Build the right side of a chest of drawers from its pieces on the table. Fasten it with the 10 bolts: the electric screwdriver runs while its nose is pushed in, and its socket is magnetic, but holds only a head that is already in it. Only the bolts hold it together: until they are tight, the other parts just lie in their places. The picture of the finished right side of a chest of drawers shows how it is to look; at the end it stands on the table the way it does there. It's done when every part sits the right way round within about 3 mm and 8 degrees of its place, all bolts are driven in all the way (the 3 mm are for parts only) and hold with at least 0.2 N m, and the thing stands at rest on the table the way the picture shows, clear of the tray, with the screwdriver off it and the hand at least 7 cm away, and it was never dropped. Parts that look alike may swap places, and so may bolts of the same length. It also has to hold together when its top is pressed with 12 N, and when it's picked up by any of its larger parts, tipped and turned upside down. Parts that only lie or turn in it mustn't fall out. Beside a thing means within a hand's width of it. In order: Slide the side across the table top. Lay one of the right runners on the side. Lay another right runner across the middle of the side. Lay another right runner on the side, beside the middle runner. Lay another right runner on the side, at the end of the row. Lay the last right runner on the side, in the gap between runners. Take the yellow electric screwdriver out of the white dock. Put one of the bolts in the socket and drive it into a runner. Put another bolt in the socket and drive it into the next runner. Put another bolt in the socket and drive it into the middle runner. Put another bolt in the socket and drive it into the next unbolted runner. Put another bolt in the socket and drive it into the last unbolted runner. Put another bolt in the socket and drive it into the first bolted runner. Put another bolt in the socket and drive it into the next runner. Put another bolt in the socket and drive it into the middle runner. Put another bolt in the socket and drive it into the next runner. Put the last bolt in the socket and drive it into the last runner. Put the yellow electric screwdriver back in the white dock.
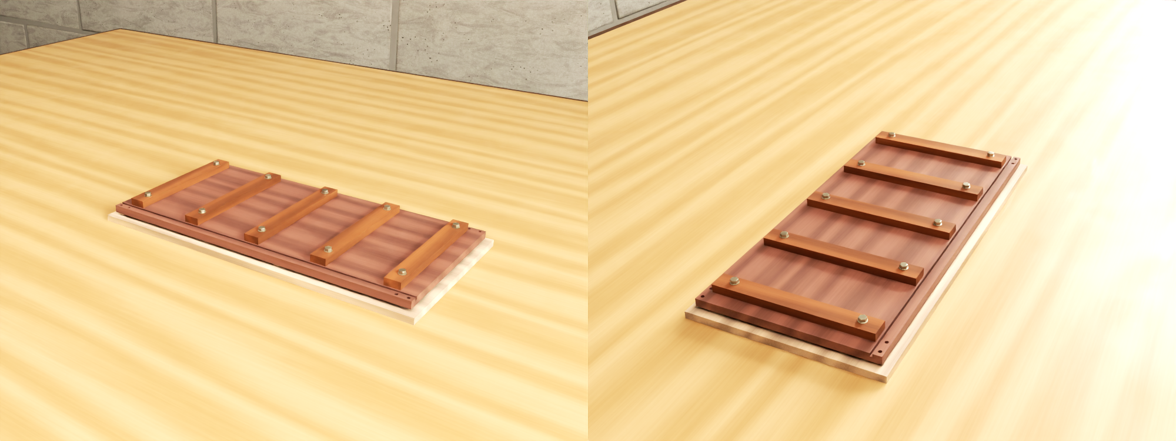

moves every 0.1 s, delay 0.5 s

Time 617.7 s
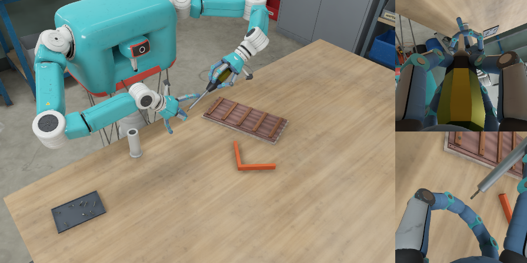C543 R490700485563568537551500414000t500496610i586500616m500505610r414500616e392670432 L518676502430558458567532433026t500521620i521500621m500482620r481500621e562645597

Lt501475484i461504469m507532476r533504475
Lt501475484i461504469m507532476r533504475
Lt501475484i461504469m507532476r533504475
Lt501475484i461504469m507532476r533504475
Lt501475484i461504469m507532476r533504475
Lt501475484i461504469m507532476r533504475
Lt501475484i461504469m507532476r533504475
Lt501475484i461504469m507532476r533504475
Lt501475484i461504469m507532476r533504475
Lt501475484i461504469m507532476r533504475
Lt501475484i461504469m507532476r533504475
Lt501475484i461504469m507532476r533504475
Lt501475484i461504469m507532476r533504475
Lt501475484i461504469m507532476r533504475
Lt501475484i461504469m507532476r533504475
Lt501475484i461504469m507532476r533504475
Lt501475484i461504469m507532476r533504475
R498496500 L500498501t501475484i461504469m507532476r533504475
R496492498 L501498502t501475484i461504469m507532476r533504475
R492483496500500501500t500500499i502500499m500499499r498500499 L504497503t501475484i461504469m507532476r533504475
R489473494501501502500t500496500i506500496m500503500r494500497 L507497505t501475484i461504469m507532476r533504475
R488465493503503503500t500493501i509500493m500507501r491500494 L509497506500500499500t501475484i461504469m507532476r533504475
R489460492504505504500t500492501m500508501r492500494 L510497507t501475484i461504469m507532476r533504475
R488463489507509507500 L509497506501500498500t501475484i461504469m507532476r533504475
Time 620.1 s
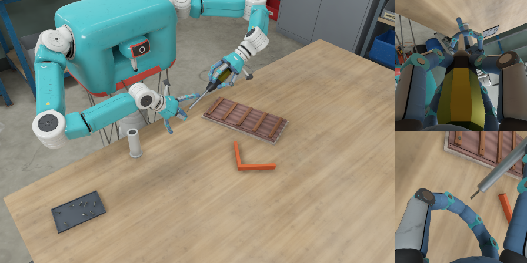C543 R490700485563568538551500414000t500496610i586500616m500505610r414500616e392670432 L518676502430558458567532433026t500521620i521500621m500482620r481500621e562645597

R486469485510514510500i503500497 L508497505502501497500t501475484i461504469m507532476r533504475
R482479479513520514500i503500497e483480493 L505496503502501494500t501475484i461504469m507532476r533504475
R478489474516524517500i503500497 L503494502503501492500t501475484i461504469m507532476r533504475e501486497
R476495471518527518500e475487497 L501494501504501490500t501475484i461504469m507532476r533504475
